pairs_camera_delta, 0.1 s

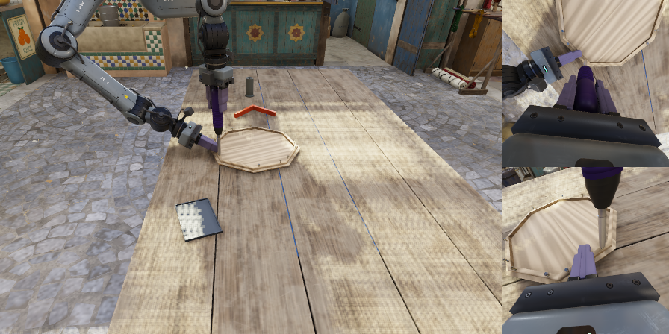R -121 -68 1143, 89 44 14, -13 53 -84, 0. L -104 -191 1025, -1 84 54, 82 32 -48, 34. Base. Camera 595, 1 -84 -54

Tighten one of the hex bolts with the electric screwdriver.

R: position x=-2 y=+3 z=+4 rotation rx=+0.1 ry=-0.5 rz=+0.7 | L: position x=+0 y=+2 z=+1 grip=-33 | base forward=+0 left=+0 turn_left=+0.0
